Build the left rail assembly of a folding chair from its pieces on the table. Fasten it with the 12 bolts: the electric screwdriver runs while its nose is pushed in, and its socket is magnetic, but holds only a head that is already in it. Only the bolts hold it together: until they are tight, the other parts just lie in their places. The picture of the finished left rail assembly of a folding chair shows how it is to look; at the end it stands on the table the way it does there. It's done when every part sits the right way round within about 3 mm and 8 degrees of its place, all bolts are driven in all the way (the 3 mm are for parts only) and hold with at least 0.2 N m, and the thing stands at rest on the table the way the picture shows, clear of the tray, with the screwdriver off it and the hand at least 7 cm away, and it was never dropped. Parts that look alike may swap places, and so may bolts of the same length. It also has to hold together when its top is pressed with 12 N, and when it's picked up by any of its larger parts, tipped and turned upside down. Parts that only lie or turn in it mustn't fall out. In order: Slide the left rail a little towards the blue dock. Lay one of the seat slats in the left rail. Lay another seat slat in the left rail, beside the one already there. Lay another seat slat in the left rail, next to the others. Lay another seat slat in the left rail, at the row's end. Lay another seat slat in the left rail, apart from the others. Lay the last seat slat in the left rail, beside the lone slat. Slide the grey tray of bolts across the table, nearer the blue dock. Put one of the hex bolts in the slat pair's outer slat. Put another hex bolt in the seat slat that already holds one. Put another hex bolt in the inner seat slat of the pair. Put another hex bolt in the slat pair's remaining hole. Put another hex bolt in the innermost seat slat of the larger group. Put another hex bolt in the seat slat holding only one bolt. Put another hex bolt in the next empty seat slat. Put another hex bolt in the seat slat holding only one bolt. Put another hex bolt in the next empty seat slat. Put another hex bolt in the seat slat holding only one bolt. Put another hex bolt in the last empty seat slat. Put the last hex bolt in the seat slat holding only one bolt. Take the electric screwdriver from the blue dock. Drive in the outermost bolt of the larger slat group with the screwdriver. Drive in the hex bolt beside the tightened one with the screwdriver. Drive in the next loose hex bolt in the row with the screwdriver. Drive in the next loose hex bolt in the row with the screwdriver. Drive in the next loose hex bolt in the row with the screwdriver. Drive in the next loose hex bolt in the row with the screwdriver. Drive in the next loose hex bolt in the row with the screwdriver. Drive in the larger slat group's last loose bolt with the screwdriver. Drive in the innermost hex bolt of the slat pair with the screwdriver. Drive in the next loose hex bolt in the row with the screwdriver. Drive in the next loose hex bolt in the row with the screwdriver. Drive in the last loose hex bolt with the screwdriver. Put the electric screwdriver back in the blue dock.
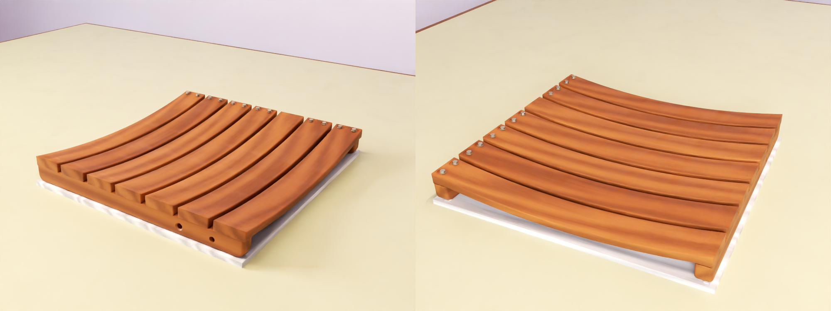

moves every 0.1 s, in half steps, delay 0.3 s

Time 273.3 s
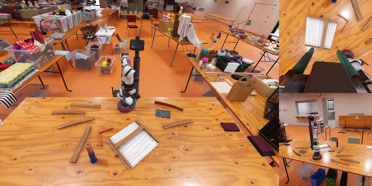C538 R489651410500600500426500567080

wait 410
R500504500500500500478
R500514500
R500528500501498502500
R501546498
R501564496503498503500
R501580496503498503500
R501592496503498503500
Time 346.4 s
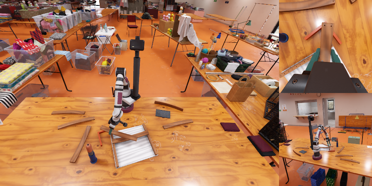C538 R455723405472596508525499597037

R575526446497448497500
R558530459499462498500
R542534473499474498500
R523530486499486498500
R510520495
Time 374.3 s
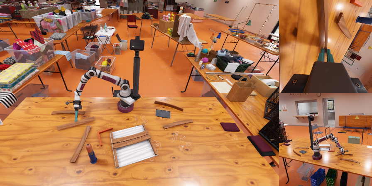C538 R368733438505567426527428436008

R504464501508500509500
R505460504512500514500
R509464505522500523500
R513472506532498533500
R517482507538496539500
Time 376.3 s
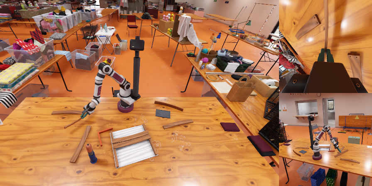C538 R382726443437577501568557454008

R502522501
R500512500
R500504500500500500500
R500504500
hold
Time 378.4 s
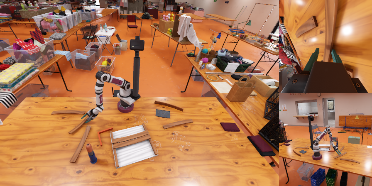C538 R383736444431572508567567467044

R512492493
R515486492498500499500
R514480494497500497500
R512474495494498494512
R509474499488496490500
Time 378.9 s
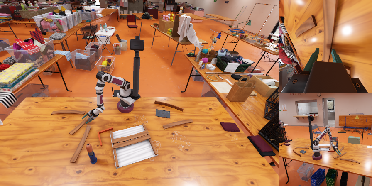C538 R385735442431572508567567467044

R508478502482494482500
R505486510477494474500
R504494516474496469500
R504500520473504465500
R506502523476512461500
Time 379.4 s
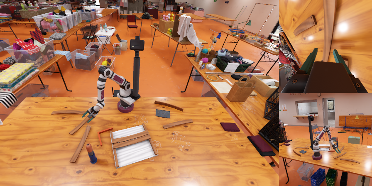C538 R388729442437578499572558463056

R504500520483514468500
R502500515489514476500
R501502509491514481500
R503504511491514481500
R504502516495512475500
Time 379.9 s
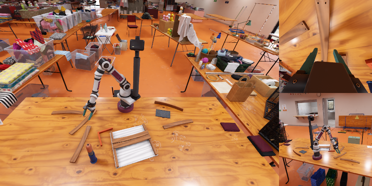C538 R389728447462591483583525450056

R504500522497510468500
R504498528508502467500
R506498529518490470500
R503500530527482475500
R502500528531478482500
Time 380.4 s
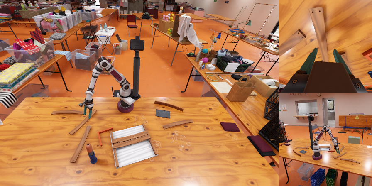C538 R390729450481596480579503439056

R499498523528478490500
R500498515521484494500
R500498508511490497500
R499500504504496499500
R500500500
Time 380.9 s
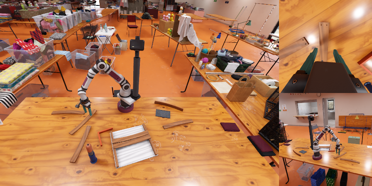C538 R391728458502600501587498451056

hold
hold
hold
hold
hold
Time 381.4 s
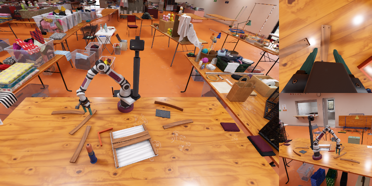C538 R391728459503600506589500455056

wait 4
R500502500
R500510500
R498520501
R498530501
R499538502500498500500
R499542504
R497540503
R498532501
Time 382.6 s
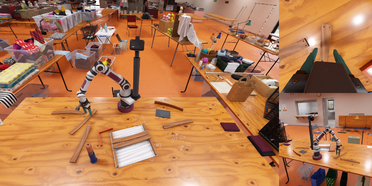C538 R390733459504600506589500455056

R500520500
R500512500
hold
R500502500
R500500500500500500460
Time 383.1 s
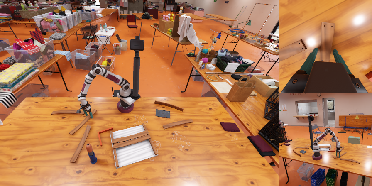C538 R390741459504600506590499456056

R500500500500500500460
R500500500500500500460
R500500500500500500460
R500500500500500500490
R500500500500500500490
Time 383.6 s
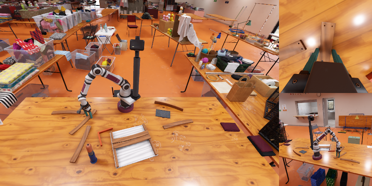C538 R390742459503600506590500456037

R500500500500500500490
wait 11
R500498500
R500494500
R500486500
R502472501500498500500
R506458495500494500500
R514448483500486500500
R525444466500476500500
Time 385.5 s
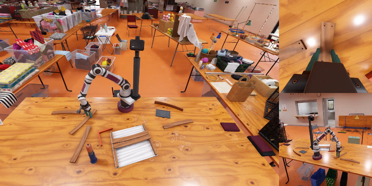C538 R390740459503600506590500456037

R541450450501464498500
R555460437501452498500
R564472428501444498500
R570482421499442498500
R573488418499440498500
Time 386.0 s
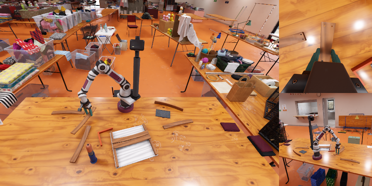C538 R397727451501600507597500476037

R578492417499440498500
R579492420497440497500
R580494422497440497500
R580496424499440498500
R579498426499440498500
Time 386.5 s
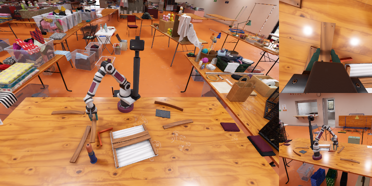C538 R414722433497600508597501524037

R581500427497442497500
R585502426499442498500
R585504426499440498500
R585504428499440498500
R584504430499442498500
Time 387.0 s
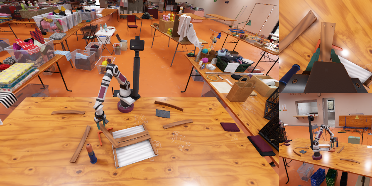C538 R434721414494600506571500571037

R586506430499442498500
R588508433497442497500
R589512433497440497500
R589516435499442498500
R586520438499444498500
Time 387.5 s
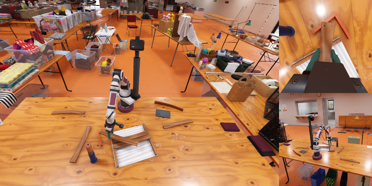C538 R456722395492600503525499597037

R577528446499450498500
R563532457499458498500
R546534472499470498500
R531530482497482497500
R516524490
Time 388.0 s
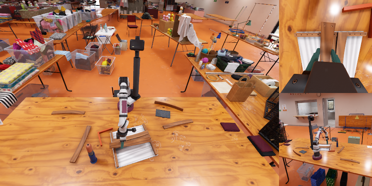C538 R479727380492600499475499597037

R505516497
R500508500
hold
hold
hold
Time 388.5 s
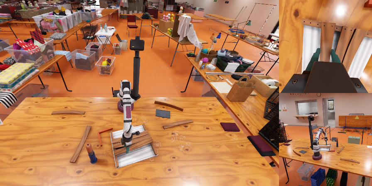C538 R486734375493600497461500592037

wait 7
R501502498502500499500
R501506498503500497500
R501508498501500496500
R501510498501500496500
R500512500501500496500
R500510500
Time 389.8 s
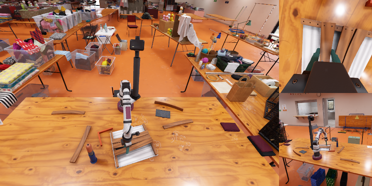C538 R486735375495600498461499592037

R500510500
R500508500
hold
hold
hold
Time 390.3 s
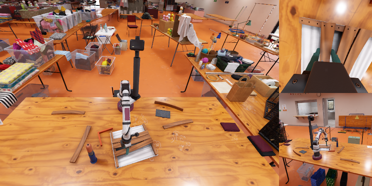C538 R486737375497600499461500592037

R500500500
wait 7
R500500500500500500514
R500500500500500500513
hold
hold
hold
R500494500
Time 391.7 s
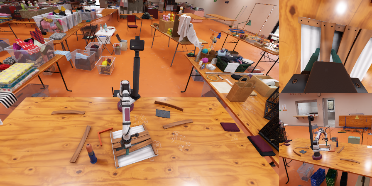C538 R486738375497600499461500592048

R500484500
R498480493498500501500
R493480483495500503500
R484482464488502507500
R474484440478502510500
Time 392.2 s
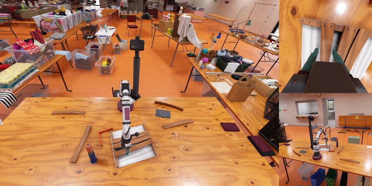C538 R486736375497600498461500592050

R468484427474502511500
R465484424473502513500
R471490439476500509500
R483502461483500507500
R491510483
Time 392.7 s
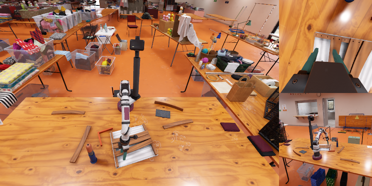C538 R479731360488597481462513591050

R494514498495502503500
R493512510498504501500
R489504515500506500500
R488500519500508500500
R487500521500508500500
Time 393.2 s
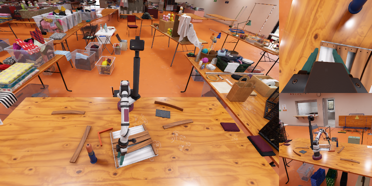C538 R476733355485595474462519591050

R490502518500506500500
R493500510
R496500505502502501500
hold
hold
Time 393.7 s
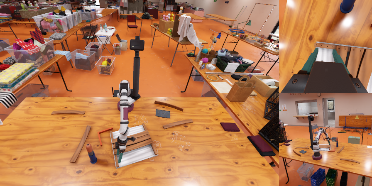C538 R473733360483595474467519592050

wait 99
R501498498
R501492496
R499482498501502498500
R490474505501508496522
R475474522504516495500
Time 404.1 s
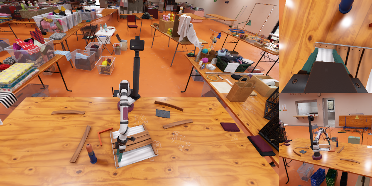C538 R473733360483595475468519593050

R460478536507526492500
R444486554509538486500
R431492567510548482500
R423494573512556481500
R418496575512560481500
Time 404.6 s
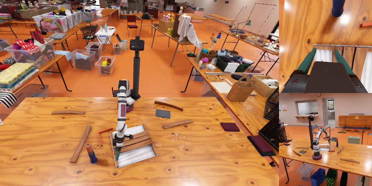C538 R468727364484596479479518596071

R418498575510562480500
R420500576510564480500
R420500576510564480500
R420502576508566480500
R418500575506568481500
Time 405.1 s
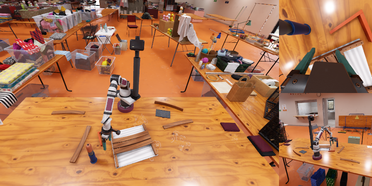C538 R446726384497600493536508593072

R418500575506568481500
R419500573504568480500
R418500569502568480500
R419500567501568482500
R419500567500568481500
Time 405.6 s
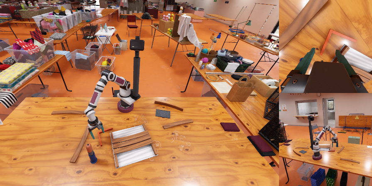C538 R428725401512599496579493561072

R421498566497570482500
R419498565497568482500
R417498567495568482500
R417498567493568483500
R413496565492568485500
